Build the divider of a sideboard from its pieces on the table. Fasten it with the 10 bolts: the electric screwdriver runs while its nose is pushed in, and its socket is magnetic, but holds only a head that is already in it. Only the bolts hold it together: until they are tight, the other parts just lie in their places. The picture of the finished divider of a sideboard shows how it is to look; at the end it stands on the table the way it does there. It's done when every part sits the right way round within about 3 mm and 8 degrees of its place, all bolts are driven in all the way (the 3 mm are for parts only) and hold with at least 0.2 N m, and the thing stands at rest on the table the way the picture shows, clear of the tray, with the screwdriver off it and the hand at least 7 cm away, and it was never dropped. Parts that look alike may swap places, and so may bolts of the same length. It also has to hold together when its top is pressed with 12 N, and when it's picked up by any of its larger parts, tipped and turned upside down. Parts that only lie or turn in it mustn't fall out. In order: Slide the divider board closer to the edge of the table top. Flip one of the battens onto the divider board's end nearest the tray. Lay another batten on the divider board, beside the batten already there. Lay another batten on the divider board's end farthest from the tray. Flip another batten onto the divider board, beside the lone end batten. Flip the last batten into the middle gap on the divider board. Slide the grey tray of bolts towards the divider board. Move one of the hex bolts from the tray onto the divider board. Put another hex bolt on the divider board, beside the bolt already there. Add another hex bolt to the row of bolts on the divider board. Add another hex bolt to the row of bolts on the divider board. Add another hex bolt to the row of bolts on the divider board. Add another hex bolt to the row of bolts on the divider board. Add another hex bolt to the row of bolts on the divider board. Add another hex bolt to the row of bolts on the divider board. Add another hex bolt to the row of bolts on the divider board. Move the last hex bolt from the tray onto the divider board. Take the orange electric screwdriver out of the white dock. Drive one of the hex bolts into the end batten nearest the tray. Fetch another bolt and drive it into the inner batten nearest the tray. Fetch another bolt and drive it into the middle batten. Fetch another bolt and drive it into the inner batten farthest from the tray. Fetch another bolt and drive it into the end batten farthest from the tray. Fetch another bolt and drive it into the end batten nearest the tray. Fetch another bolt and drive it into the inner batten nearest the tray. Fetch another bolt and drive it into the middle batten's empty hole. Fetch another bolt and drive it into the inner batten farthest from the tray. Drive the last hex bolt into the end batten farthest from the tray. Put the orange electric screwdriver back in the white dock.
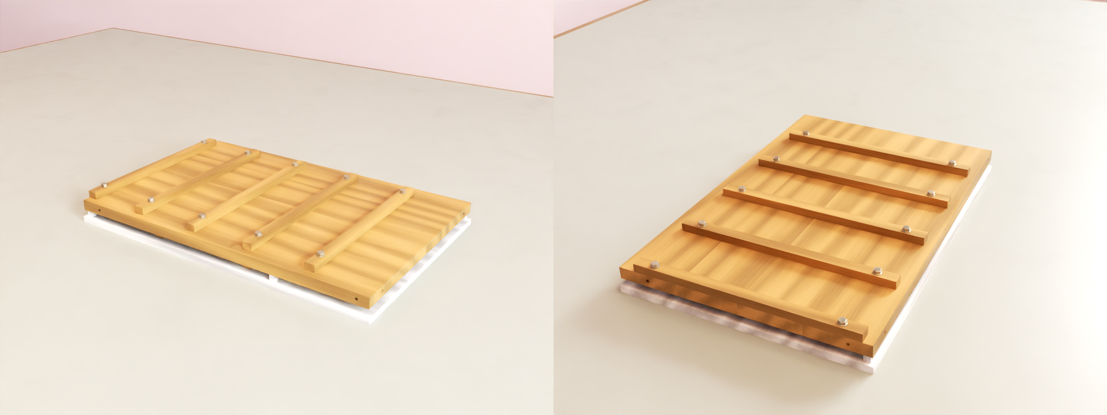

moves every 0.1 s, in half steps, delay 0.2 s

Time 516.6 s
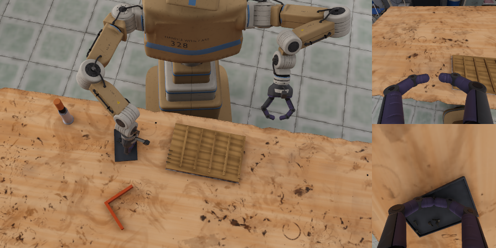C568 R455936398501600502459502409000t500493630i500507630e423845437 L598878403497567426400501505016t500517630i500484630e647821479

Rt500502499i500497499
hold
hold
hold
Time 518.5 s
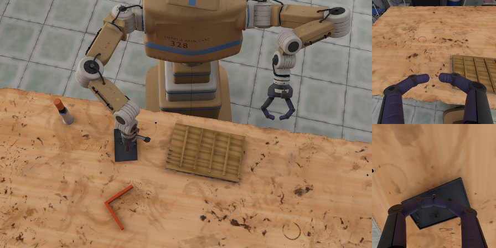C568 R456930398501600501466502406000t500493630i500506630e423841437 L598878403497567426400501505016t500517630i500484630e647821479

R536492500494416496500e519484497
R536496500492412497500
R536498500492414497500
R536498500492414497500
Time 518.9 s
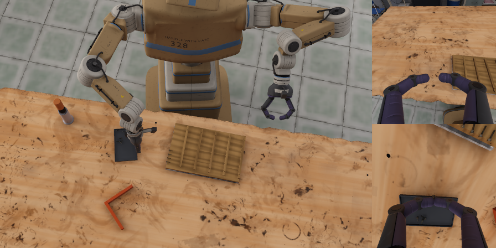C568 R463927398503600499520498402000t500493630i500506630e426838437 L598878403497567426400501505016t500517630i500484630e647821479

R536496500492412497500e521486498
R536496500490412498500
R537494502488412499500
R537496502488412499500
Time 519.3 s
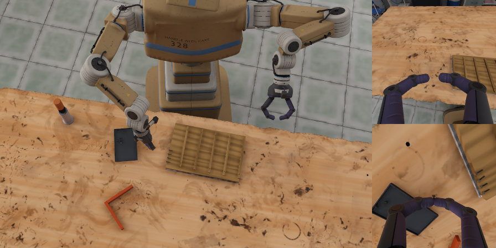C568 R470927397507600496575492435000t500493630i500506630e430835436 L598878403497567426400501505016t500517630i500484630e647822479

R538498501486412498500e525488496
R536498500486414498500
R535498503487414500500e518504495
R535500503485414501500
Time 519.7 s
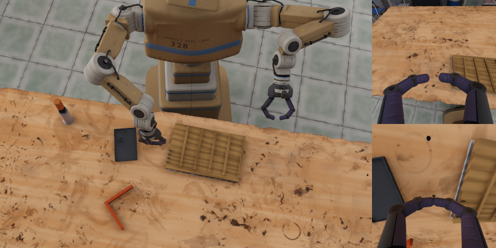C568 R479927397511599493599488497000t500493630i500506630e434832436 L598878403497567426400501505016t500517630i500484630e647821479

R531498500484420499500
R519496502488448499500
R506498504496480500500
hold
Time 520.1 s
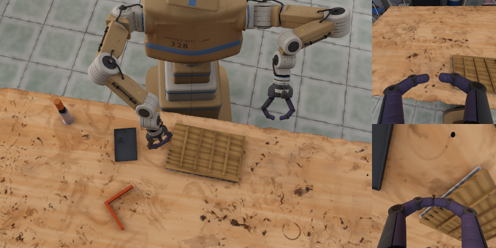C568 R487927396517598491581492558000t500493630i500506630e438832436 L598878403497567426400501505016t500517630i500484630e647822479

hold
hold
R501498502498492501500
R514496502491462500500e509508495
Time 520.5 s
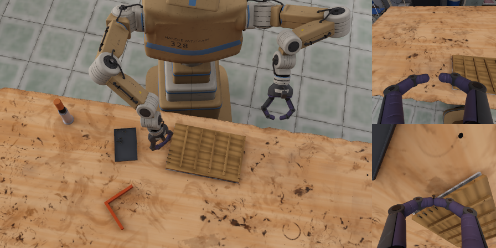C568 R488927396517598490576493565000t500493630i500506630e438831436 L598878403497567426400501505016t500517630i500484630e647822479

R529496499485432501500
R529500499483426502500
R526502498485434501500e513512495
R518506500488452499500
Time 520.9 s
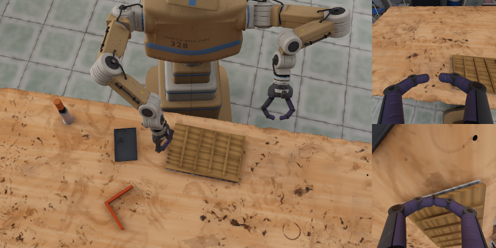C568 R492927396520597490549499587000t500493630i500506630e440832435 L598878403497567426400501505016t500517630i500484630e647821479

R510510502493472499500
R503506501496488500500
R501504502
R499502503500500500500
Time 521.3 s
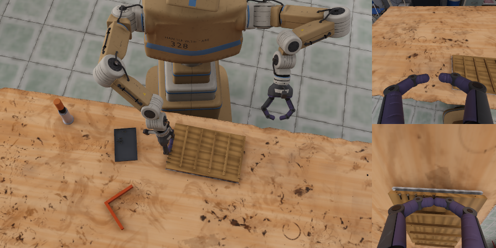C568 R496929395523597489520506598000t500493630i500506630e442834434 L598878403497567426400501505016t500517630i500484630e647822479

hold
hold
Ri500496498
hold
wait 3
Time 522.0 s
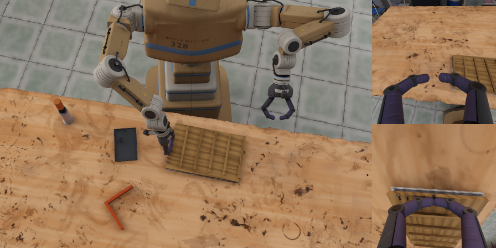C568 R496930395523597489520506598000t500493630i500506630e442834434 L598878403497567426400501505016t500517630i500484630e647822479

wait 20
R498496501t500501500
Ri500497498
R498496501
R498500501
R501502502
hold
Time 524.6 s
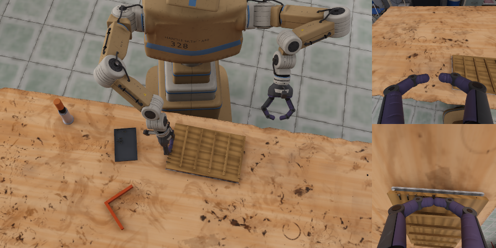C568 R496930395523597489520506598000t500492630i500506631e442834434 L598878403497567426400501505016t500517630i500484630e647822479

R503496501
R503496501
hold
R501498502
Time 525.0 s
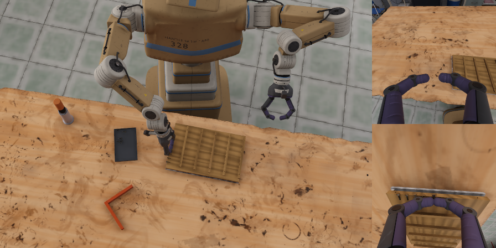C568 R497930395523597489520506598000t500492630i500506631e443834434 L598878403497567426400501505016t500517630i500484630e647822479

R502498499
hold
hold
hold
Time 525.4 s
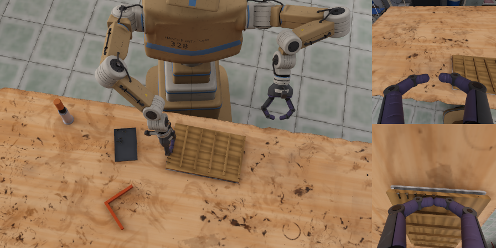C568 R497930394523597489520506598000t500492630i500506631e443835434 L598878403497567426400501505016t500517630i500484630e647822479

hold
Ri500498498
Rt500501500i500499499
Rt500499500i500501500
Rt500497500i500502500
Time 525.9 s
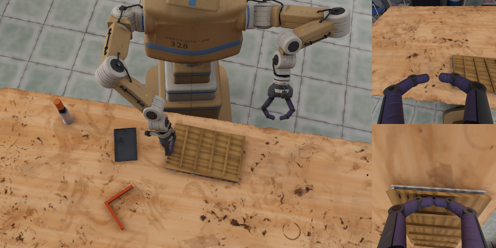C568 R497930394523597489520506598000t500492630i500506630e444835434 L598878403497567426400501505016t500517630i500484630e647822479

Rt500496500i500503500
Rt500498500i500504500
Ri500502500
Rt500499500i500502500
